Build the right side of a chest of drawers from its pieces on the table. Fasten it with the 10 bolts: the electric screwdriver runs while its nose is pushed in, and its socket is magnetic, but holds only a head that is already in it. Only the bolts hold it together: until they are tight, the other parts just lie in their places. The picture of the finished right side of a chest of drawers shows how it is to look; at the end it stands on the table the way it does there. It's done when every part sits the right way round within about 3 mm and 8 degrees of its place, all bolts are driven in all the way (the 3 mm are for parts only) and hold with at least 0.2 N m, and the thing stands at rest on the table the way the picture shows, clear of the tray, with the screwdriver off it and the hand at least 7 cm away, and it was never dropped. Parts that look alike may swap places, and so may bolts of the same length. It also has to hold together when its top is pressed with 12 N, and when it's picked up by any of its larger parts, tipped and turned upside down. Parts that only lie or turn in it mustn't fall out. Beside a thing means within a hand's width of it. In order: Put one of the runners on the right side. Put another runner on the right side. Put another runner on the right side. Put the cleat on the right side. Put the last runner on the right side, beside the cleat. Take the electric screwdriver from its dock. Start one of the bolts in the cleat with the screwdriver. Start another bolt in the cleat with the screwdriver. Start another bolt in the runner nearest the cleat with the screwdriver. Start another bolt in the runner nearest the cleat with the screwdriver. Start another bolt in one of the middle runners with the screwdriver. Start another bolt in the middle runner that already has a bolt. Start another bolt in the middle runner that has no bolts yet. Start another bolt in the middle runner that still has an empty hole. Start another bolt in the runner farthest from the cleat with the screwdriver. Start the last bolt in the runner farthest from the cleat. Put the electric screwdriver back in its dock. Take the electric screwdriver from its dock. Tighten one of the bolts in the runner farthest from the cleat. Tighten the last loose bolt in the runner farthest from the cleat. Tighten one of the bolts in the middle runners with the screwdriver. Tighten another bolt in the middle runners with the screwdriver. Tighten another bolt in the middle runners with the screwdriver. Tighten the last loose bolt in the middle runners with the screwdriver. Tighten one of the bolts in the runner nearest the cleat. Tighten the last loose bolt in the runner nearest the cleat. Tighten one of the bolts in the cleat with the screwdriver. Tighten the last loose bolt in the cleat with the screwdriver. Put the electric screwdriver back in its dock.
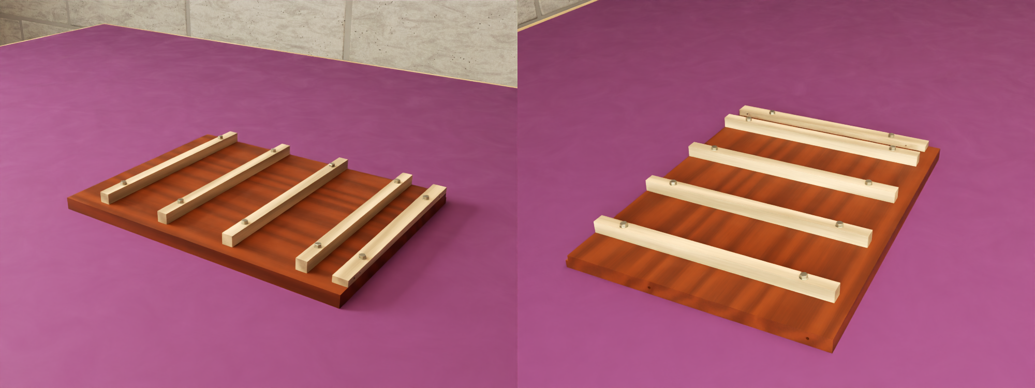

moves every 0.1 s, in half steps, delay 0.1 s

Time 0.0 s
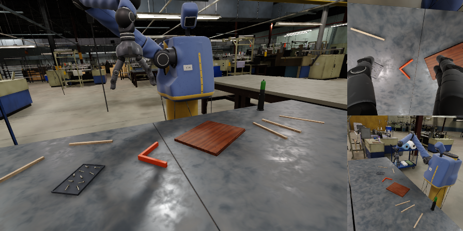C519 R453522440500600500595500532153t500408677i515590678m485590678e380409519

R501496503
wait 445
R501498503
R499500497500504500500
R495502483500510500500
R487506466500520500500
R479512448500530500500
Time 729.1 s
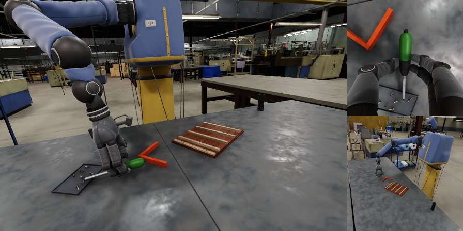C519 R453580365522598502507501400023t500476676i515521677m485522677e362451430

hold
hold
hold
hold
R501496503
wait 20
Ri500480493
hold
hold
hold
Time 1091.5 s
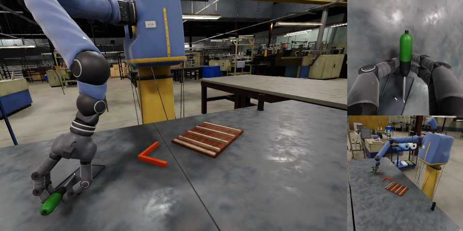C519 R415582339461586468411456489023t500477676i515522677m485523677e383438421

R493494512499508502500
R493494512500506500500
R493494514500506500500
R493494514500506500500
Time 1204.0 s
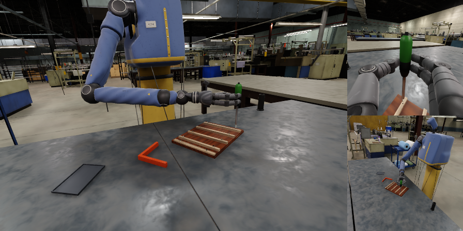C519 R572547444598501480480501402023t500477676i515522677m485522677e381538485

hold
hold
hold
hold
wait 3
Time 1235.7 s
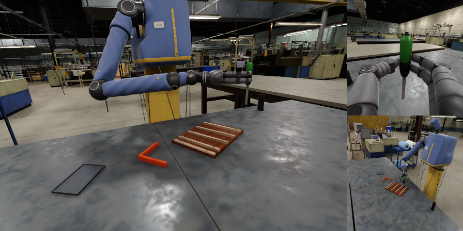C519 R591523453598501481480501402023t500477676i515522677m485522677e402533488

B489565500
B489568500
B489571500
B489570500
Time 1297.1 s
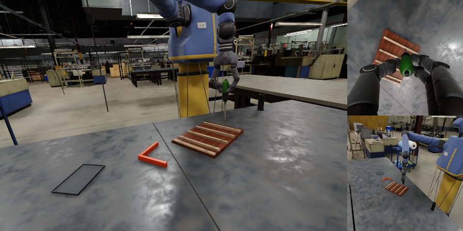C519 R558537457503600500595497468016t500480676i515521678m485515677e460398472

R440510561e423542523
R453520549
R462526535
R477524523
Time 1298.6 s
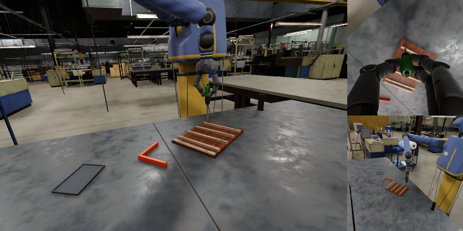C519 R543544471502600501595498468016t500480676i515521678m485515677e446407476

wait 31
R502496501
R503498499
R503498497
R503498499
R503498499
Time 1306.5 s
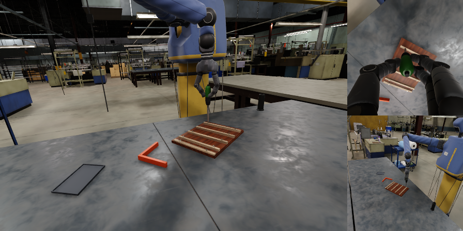C519 R543545470502600501595498468016t500480676i515521678m485515677e447407476

R501502504
R501502504
R501502503
R501504503
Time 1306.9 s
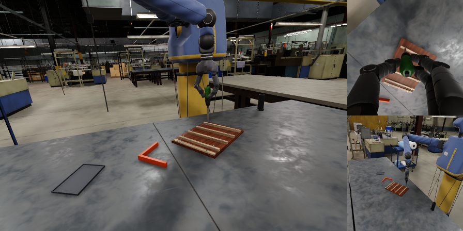C519 R543546470502600501595498468016t500480676i515521678m485515677e447408476

R501506503
R501508503
hold
hold
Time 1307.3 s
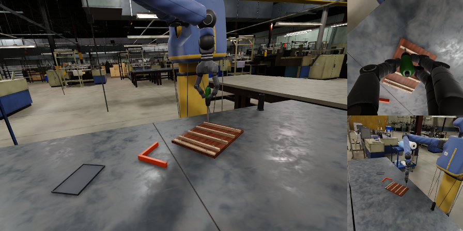C519 R543547470502600501595498468016t500480676i515521678m485515677e447408475

R499504504
R499504504
hold
hold
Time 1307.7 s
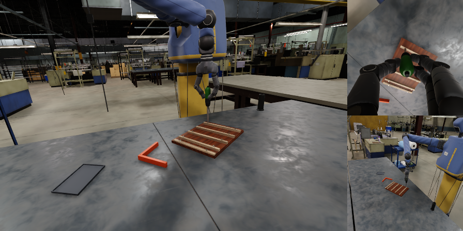C519 R543547470502600501595498468016t500480676i515521678m485515677e447409475

hold
R501504504
hold
hold
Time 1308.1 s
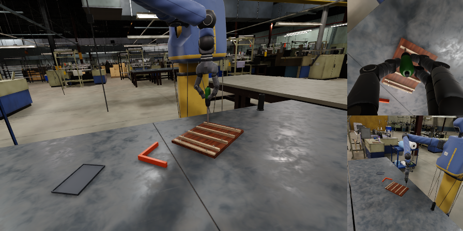C519 R543547470502600501595498468016t500480676i515521678m485515677e447409475

R502504505
hold
hold
hold
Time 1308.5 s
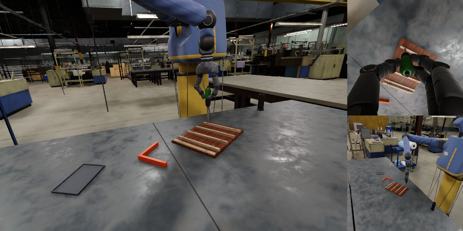C519 R543547470502600501595498468016t500480676i515521678m485515677e447409475

hold
R501504504
hold
R501504504
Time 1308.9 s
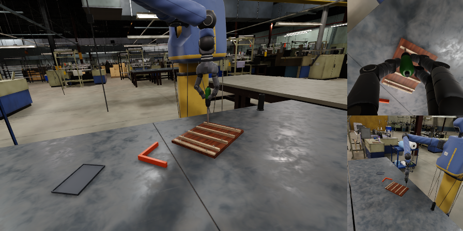C519 R543548470502600501595498468016t500480676i515521678m485515677e447409475

hold
hold
R501504504
hold
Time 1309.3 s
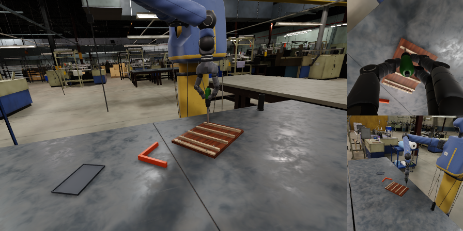C519 R543548470502600501595498468016t500480676i515521678m485515677e447409475

hold
hold
hold
R499504504
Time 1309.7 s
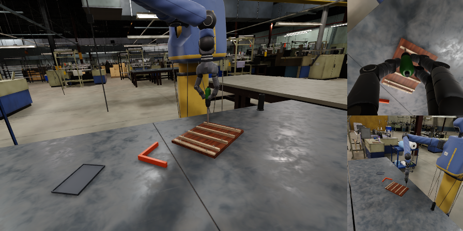C519 R543548470502600501595498468016t500480676i515521678m485515677e447409475

hold
R501504503
hold
hold
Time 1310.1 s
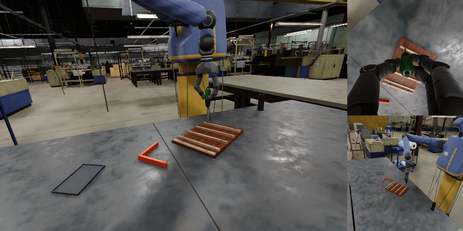C519 R543548470502600501595498468016t500480676i515521678m485515677e447409475

R501504504
hold
hold
R501504504
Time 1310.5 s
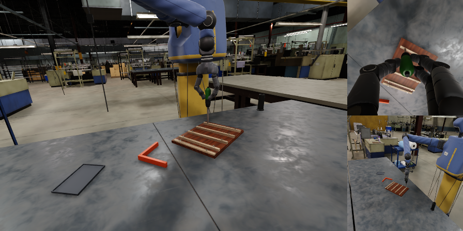C519 R543548470502600501595498468016t500480676i515521678m485515677e447409475

hold
hold
hold
hold
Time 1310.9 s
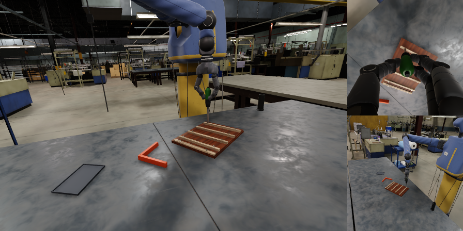C519 R543548470502600501595498469016t500480676i515521678m485515677e447409475

hold
hold
hold
hold
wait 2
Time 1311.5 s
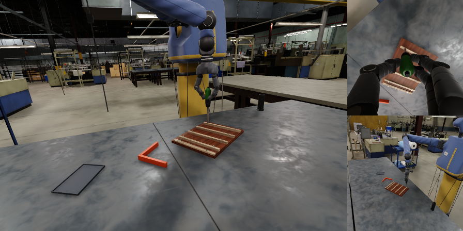C519 R543548470502600501595498468016t500480676i515521678m485515677e447409475

hold
hold
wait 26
R501502504500498500500
R501498504500490500500
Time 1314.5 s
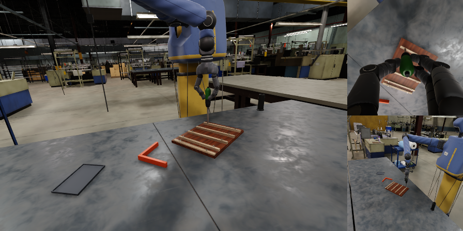C519 R543548470502600501595498468016t500480676i515521678m485515677e447409475

R501494503500484500500
R501496503500486500500
R501498504
R501492504500502500500e497494501
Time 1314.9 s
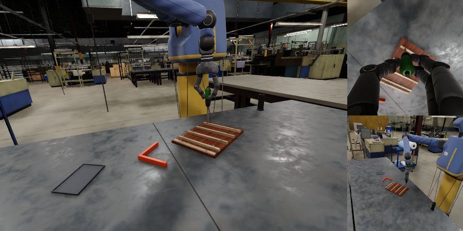C519 R543547470502600501597498477016t500480676i515521678m485515677e447409475

R501488504500508500500
hold
hold
R501494503
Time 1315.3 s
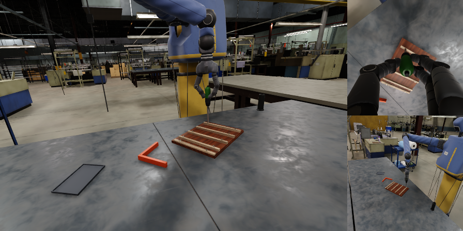C519 R543546470502600501596498473016t500479676i515521678m485515677e447408475

hold
hold
hold
hold
Rm500485494
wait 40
Rt500524489
hold
hold
hold
hold
R501494503
R501490503
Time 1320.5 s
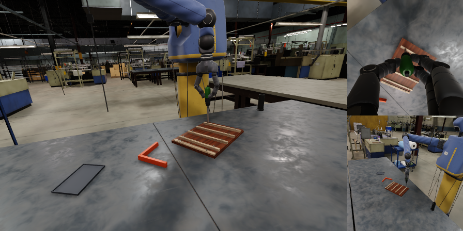C519 R543546470503600501596498474016t500480676i515521678m485515677e447407475

R501486503
R501486503
R502484501
R499478497
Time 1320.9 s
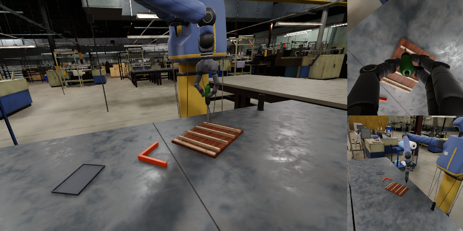C519 R543544470503600501596498474016t500480676i515521678m485515677e446406476

R488472487
R474470472
R462478459
R453492453e465496519
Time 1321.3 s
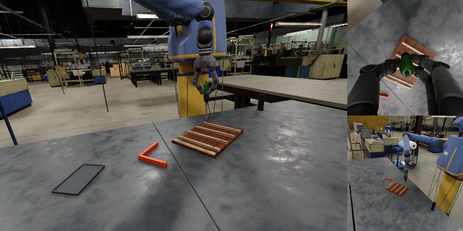C519 R538539464503600501596498474016t500480676i515521678m485515677e441404479

R456508456
R467518467
R482522481
R494516494
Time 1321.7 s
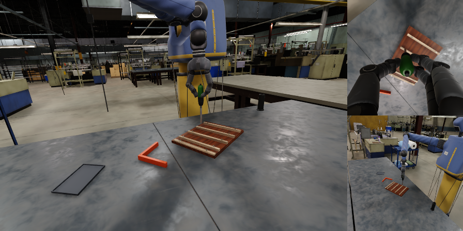C519 R531543457503600502596498473016t500480676i515521678m485515677e437405481

R500508500
R501502503
hold
hold
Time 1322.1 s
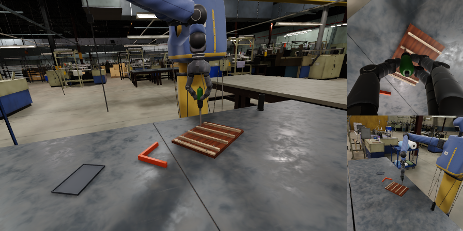C519 R530545456503600501596498474016t500480676i515521678m485515677e437407481

hold
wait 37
R502498501
R502500501
R501500503
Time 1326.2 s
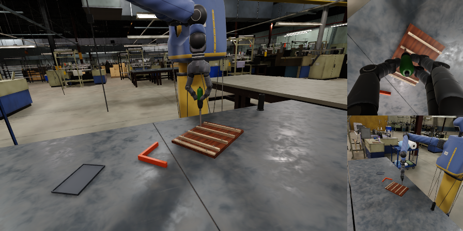C519 R530546456503600501596498474016t500480676i515521678m485515677e437407480

R501500503
R501502503
R501502503
R501502503
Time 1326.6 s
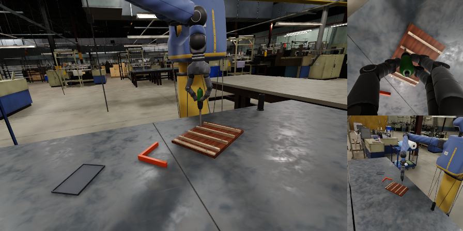C519 R530546456503600501596498474016t500480676i515521678m485515677e437407480

R501504503
R501506503
R501506503
hold
hold
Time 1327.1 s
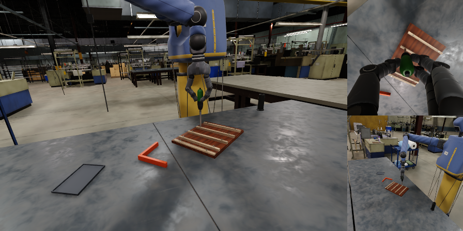C519 R530547455503600501596498474016t500480676i515521678m485515677e437408480

hold
R501502503
hold
R501504504
hold
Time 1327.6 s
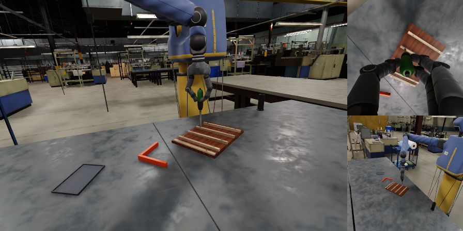C519 R530547455503600501596498474016t500480676i515521678m485515677e437408480

hold
R501504503
hold
hold
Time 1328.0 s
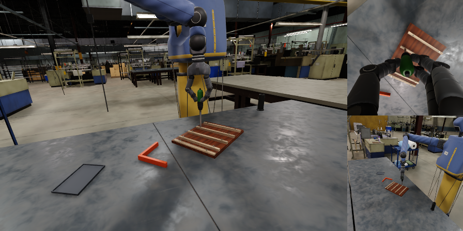C519 R530548455503600501596498474016t500480676i515521678m485515677e437408480

hold
hold
R501504503
hold
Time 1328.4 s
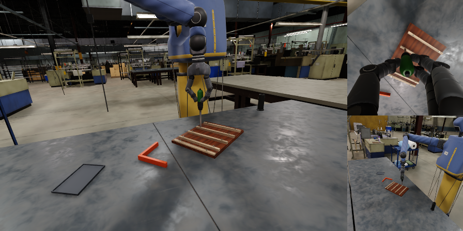C519 R530548455503600501596498474016t500480676i515521678m485515677e437408480

hold
hold
hold
hold
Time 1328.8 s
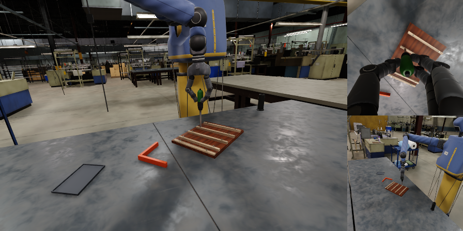C519 R530548455503600501596498474016t500480676i515521678m485515677e438408480

hold
hold
hold
hold
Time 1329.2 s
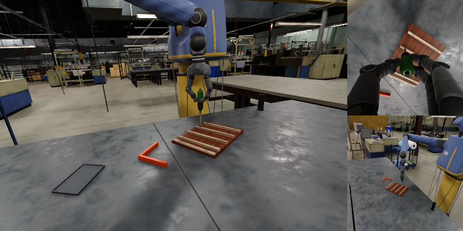C519 R530548455503600501596498474016t500480676i515521678m485515677e438408480

hold
hold
hold
hold
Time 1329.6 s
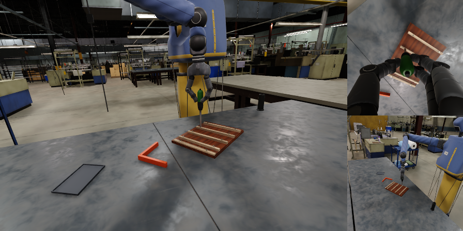C519 R531548455503600501597498474016t500480676i515521678m485515677e438408480

hold
hold
hold
hold
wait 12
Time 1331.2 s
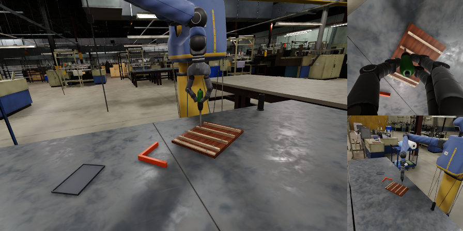C519 R531548455503600501596498474016t500480676i515521678m485515677e438408480

hold
hold
hold
hold
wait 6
